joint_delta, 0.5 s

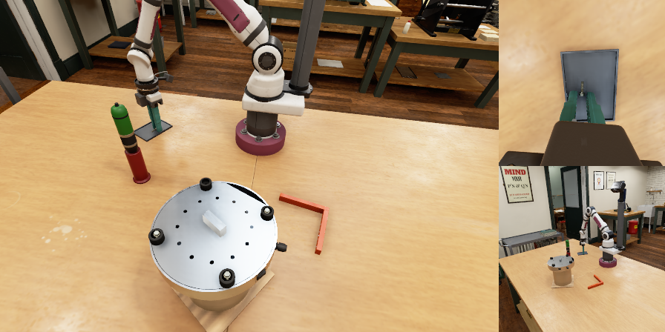R joints 88 40 115 -7 29 -59, 13 -362 15, 0 0 -100, -59 -81 0, 14. Camera 715 33 552, -72 -6 -69, -13 99 5

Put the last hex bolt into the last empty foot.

R500501500501498500497
